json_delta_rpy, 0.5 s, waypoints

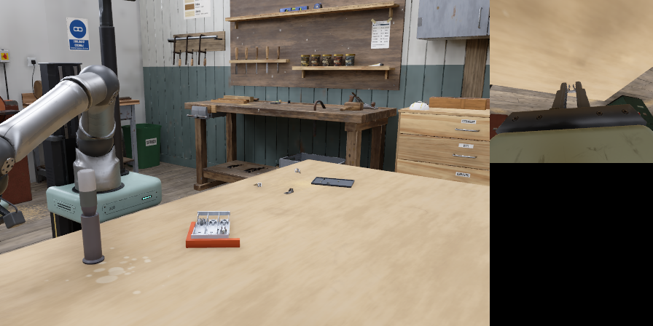R 382 -519 77, -40 -17 -90, 39 -92 0, 16. Base. Camera 1277 -790 430, -60 77 -22, 79 62 0

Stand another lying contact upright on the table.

{"arm": {"position": {"x": 116.2, "y": 117.8, "z": 10.4}, "rotation": {"roll": 9.1, "pitch": -20.1, "yaw": 22.7}, "grip": 0.12}}
